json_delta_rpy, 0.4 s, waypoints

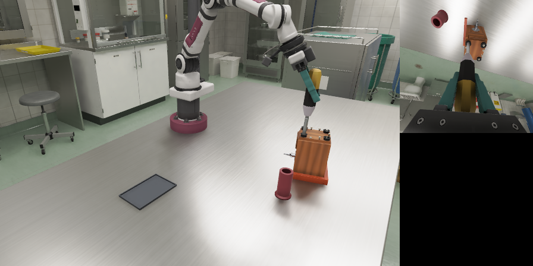R 553 -106 278, 50 14 -85, -27 96 0, 34. Camera 745 -935 530, -53 73 -43, 81 59 0

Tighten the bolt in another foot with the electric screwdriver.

{"arm": {"position": {"x": 1.4, "y": 0.4, "z": -9.0}, "rotation": {"roll": -0.1, "pitch": -0.2, "yaw": 0.0}, "grip": 0.01}}
